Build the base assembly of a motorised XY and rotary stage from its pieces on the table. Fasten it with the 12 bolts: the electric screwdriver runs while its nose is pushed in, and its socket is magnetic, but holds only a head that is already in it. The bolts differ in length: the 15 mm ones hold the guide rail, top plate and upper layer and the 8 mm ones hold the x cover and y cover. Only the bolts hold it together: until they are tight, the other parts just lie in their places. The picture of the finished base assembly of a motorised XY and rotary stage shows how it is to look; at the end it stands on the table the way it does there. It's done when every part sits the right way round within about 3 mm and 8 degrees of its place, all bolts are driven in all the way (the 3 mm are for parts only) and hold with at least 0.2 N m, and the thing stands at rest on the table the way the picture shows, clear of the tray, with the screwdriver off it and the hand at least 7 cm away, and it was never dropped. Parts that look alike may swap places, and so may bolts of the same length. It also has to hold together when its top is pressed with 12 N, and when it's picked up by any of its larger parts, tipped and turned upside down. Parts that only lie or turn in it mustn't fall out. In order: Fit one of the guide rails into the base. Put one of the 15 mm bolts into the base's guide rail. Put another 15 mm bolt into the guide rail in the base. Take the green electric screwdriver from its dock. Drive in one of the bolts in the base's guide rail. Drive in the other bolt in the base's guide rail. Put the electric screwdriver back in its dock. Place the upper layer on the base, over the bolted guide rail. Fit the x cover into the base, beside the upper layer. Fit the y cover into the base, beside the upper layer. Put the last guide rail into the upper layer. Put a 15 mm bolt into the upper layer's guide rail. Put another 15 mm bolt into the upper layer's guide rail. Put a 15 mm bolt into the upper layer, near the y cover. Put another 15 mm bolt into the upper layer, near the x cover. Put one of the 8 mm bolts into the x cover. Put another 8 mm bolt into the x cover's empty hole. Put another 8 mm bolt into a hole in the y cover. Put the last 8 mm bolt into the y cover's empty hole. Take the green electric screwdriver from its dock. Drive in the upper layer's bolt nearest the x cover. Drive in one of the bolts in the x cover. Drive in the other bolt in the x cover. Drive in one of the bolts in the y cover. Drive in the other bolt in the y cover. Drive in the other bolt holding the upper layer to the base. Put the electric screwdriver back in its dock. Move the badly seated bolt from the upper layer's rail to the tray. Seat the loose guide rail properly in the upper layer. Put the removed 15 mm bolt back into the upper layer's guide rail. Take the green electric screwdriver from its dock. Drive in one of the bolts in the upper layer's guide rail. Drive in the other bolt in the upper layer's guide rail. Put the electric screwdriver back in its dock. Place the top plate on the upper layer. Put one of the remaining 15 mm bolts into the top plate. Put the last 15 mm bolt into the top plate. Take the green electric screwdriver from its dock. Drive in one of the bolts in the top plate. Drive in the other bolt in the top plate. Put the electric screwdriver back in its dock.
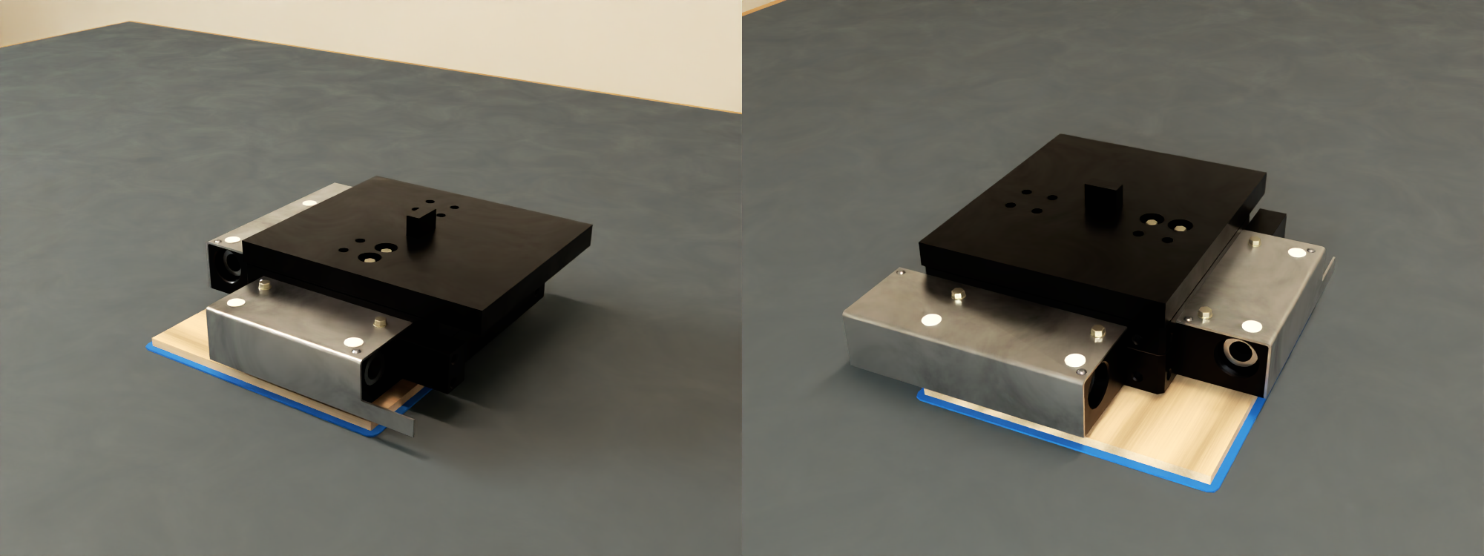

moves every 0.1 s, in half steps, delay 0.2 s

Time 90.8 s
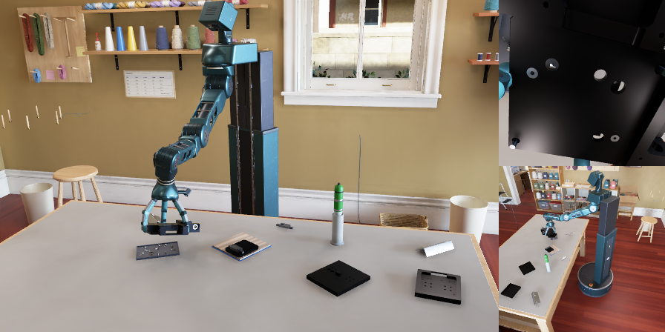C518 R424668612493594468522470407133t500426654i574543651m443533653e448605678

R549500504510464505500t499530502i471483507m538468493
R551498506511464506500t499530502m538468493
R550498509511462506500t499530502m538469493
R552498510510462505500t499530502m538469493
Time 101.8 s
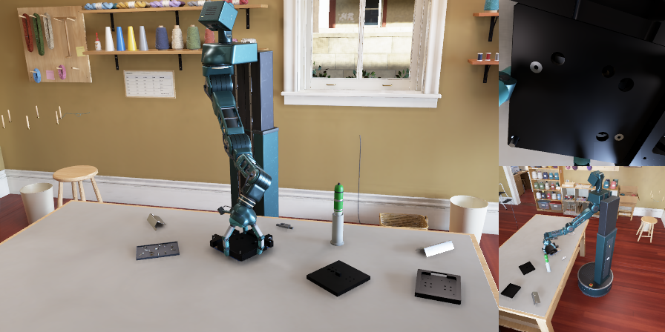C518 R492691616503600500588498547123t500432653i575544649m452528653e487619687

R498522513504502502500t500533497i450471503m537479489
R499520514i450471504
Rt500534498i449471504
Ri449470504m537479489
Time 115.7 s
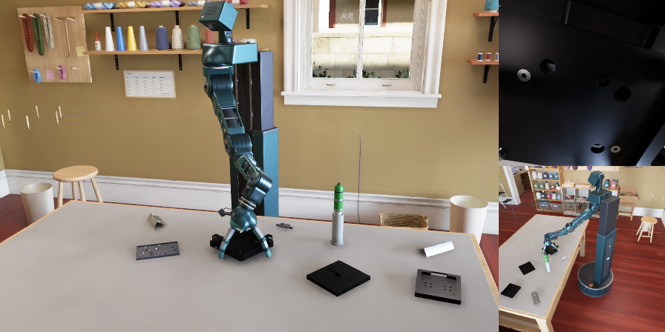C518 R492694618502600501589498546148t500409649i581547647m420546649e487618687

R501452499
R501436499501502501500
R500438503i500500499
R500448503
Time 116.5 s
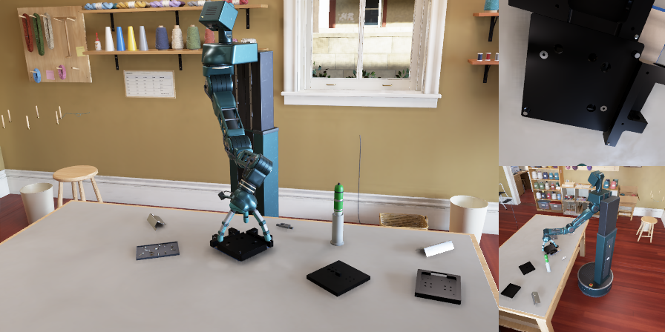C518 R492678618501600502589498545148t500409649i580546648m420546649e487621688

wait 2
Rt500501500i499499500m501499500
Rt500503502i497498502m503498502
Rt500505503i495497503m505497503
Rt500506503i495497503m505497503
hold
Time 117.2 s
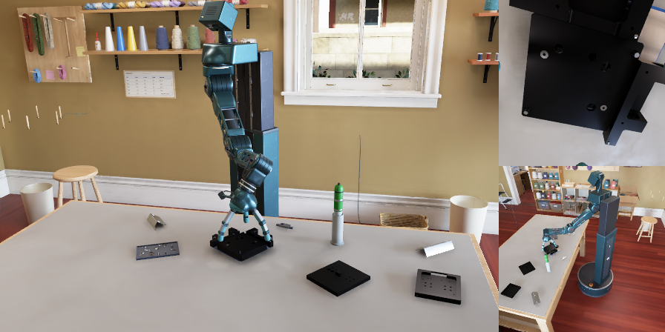C518 R492678618501600502589498545148t500411650i578545649m422545650e487621688

hold
Ri499499501
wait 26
Rt500501500i499499500m502499500
R489496502503504500500t500502501i498499501m503498502
R470490505503508500500t500510503i488493504m513493504
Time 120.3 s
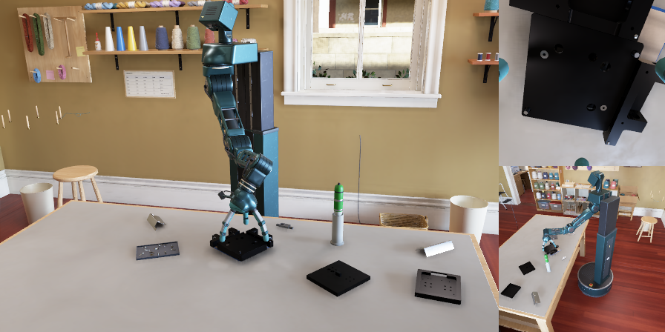C518 R492678618501600502589498545148t500416652i573542652m427542652e487621688

R446484508503514500500t500518504i477487505m524486505
R423480512504518499500t500525504i467481504m533481504
R408474514504522499500t500521502i472484501m527484501
R401472515504522499500t500519499i476486497m523486497
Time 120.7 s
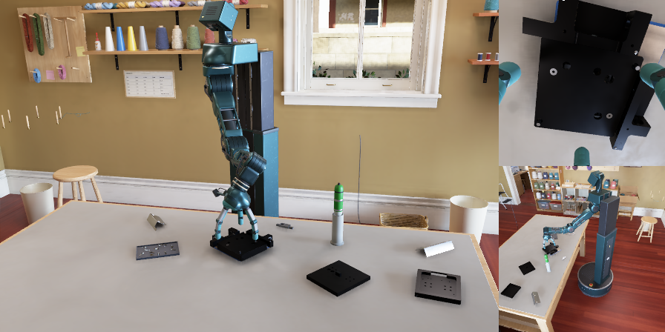C518 R484676620501600504592497539116t500430656i557533657m444532657e484621688

R401470515504524499500t500511497i488493496m512493496
R400470517507524499500t500525491i478488487m522488487
R400470517507524499500i485491490m515491490
R401470515504522499500t500499498i512507499m488507499
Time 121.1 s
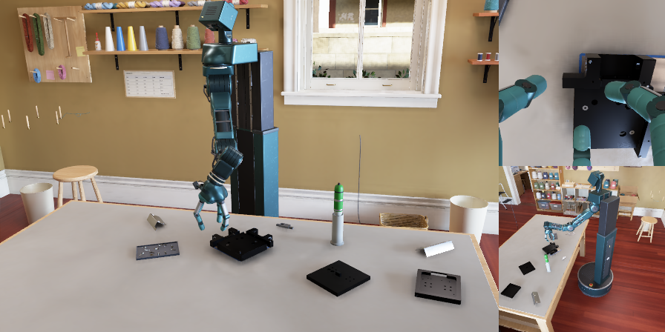C518 R464670623503600506597495523058t500454655i529517654m471517654e474624688

R403472514504522499500t500493495i515509497m485509497
R403472514504524499500t500495494i512507495m488507495
R401472512506524500500t500505489i498499488m502499488
R400470514506524500500t500509492i499499498m501500498
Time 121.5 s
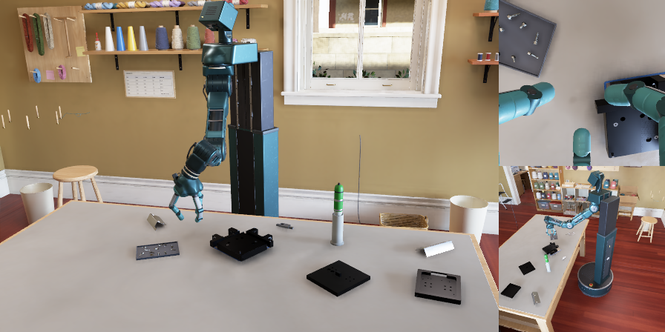C518 R444664626506599509600493507055t500461648i530518647m470517647e463622686

R403470514504522499500t500507498i494497499m506497499
R410474513504520499500t500509498i488493497m512493497
R427478511503518500500t500510497i483490492m517490492
R448484508503512500500t500512492i482489488m518490488
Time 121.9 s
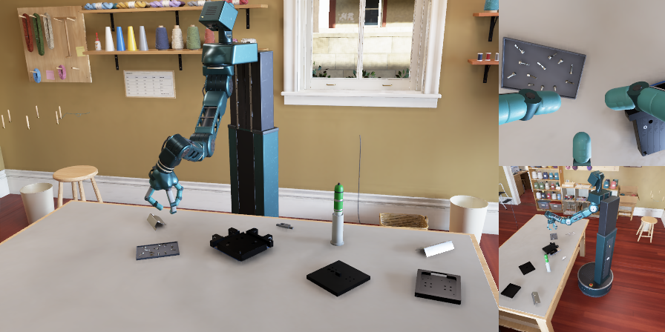C518 R424658629509599511599492490044t500470640i527516642m473515641e452616683

R473492505501506501500t500514487i484491483m516491483
R489496502t500502500i503502502m497502502
Rt500498505
R500500500500500500500
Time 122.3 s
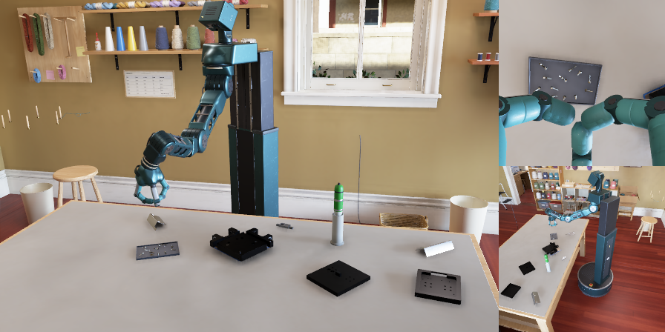C518 R415655630510599512598493482004t500486629i507504628m493504627e445611682

hold
hold
R500508500
R500524500e500522500
R500542500e499544499
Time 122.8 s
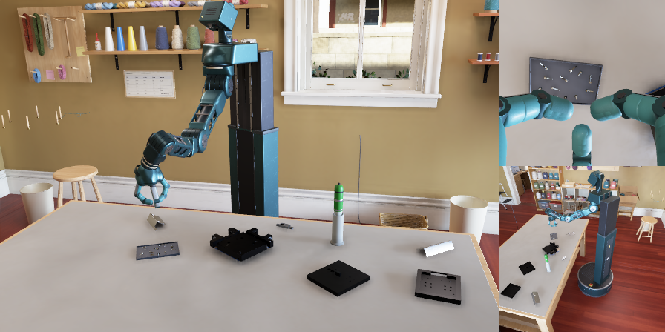C518 R415655630510599512598493482019t500482636i516509636m484509636e445611682

R500554500e500558497
R500556500e500562497
R500558500e500564497
R500552500e499560496
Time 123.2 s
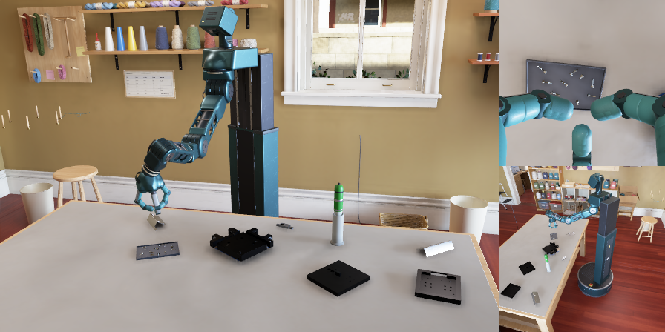C518 R415663631509599512598493482019t500482636i516509636m484509636e445618682

R500542500e499550496
R500526500e498536494
hold
hold
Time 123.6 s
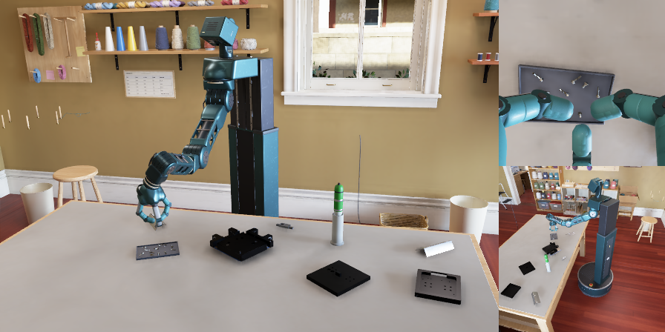C518 R415674631509599512598493482019t500482636i516509636m484509636e445628682

R500498500
hold
hold
hold
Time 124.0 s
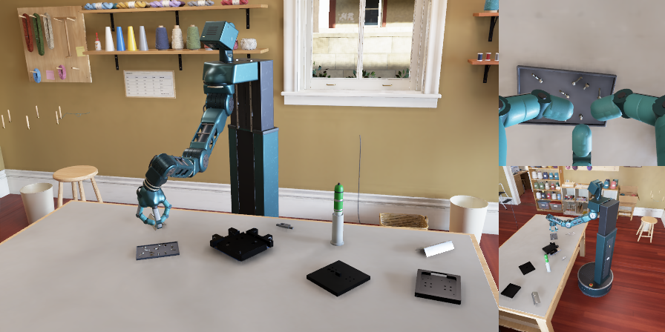C518 R415675630509599512598493482019t500482636i516509636m484509636e445631682

hold
R500502500
R501520501
R501540501
R500560500
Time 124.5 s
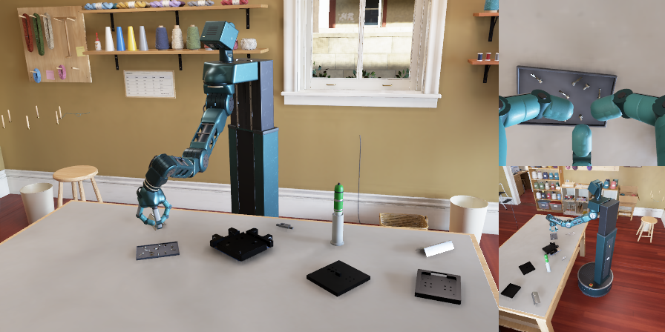C518 R415675630509599512598493482019t500482636i516509636m484509636e445631682

R499568499
R499562501
R500546500
R500524500
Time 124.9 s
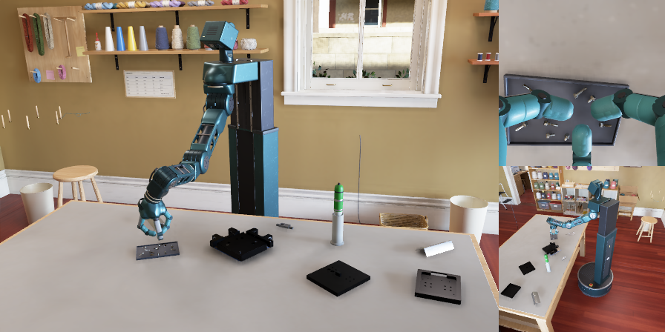C518 R415687631510599512598493482019t500482636i516509636m484509636e445633683

hold
hold
hold
hold
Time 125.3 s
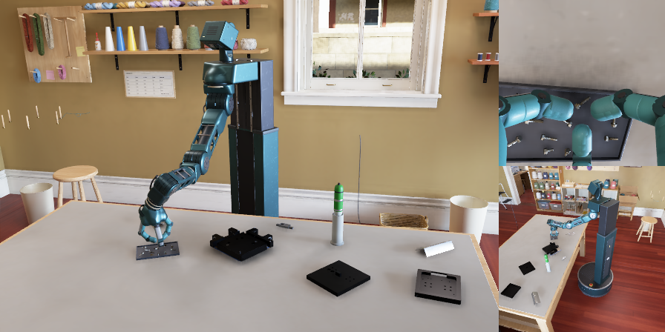C518 R415692631510599512598493482019t500482636i516509636m484509636e445634684

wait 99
R500496500
R499482499
R499468499
R500464500
R501470501
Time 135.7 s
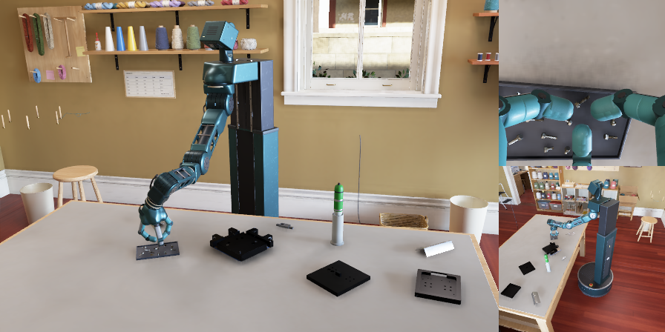C518 R415691631509599512598493482019t500482636i516509636m484509636e445634684

hold
R500496500
hold
hold
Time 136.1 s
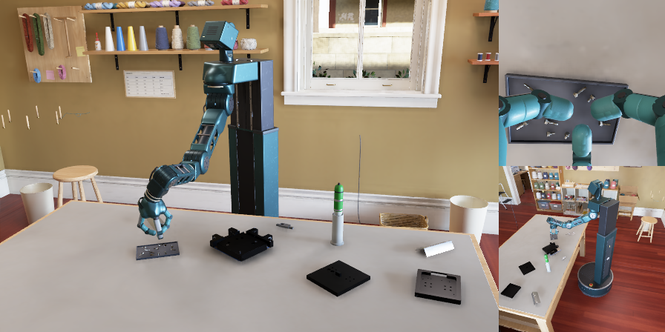C518 R415685631509599512598493482019t500482636i516509636m484509636e445633683

hold
Rt500495503i504503504m496503504
Rt500472512i523514513m477514513
Rt500441512i553530513m447530513
Rt500430501i568539499m432539499
Rt500441488i552530490m448530490
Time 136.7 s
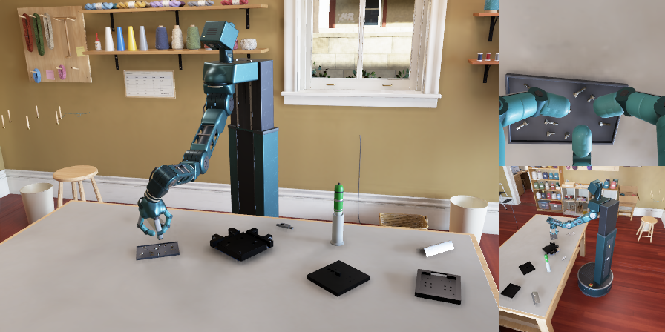C518 R415685631509599512598493482035t500473642i522513642m478513642e445633683

Ri531518485m469518485
Rt500486491
Rt500495496
hold
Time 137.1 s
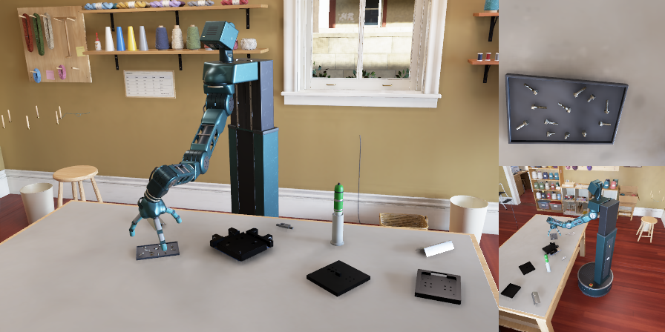C518 R415685631509599512598493482148t500397639i589551642m411551641e445633683

hold
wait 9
R510498499497498500500t500501501i499499501m501499501
R526496496497494500500t500506504i493496505m507496505
R550496493499488501500t500512507i484491510m516491510
